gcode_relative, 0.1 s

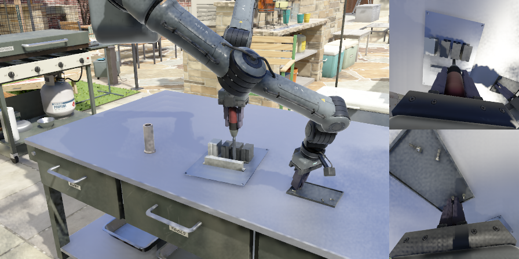R 504 -159 19, -18 26 -95, -84 -55 1, 5. L 319 27 160, 3 7 -100, 91 -42 0, 34. Base. Camera 212 -1180 601, -2 93 -36, 100 1 -3

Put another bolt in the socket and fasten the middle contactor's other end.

T1 G91 G1 X0.8 Y-1.8 Z-0.9 A-1.8 B-1.2 C0.1 S7.3
T2 G91 G1 X0.0 Y0.0 Z0.0 A0.0 B0.0 C0.0 S10.1
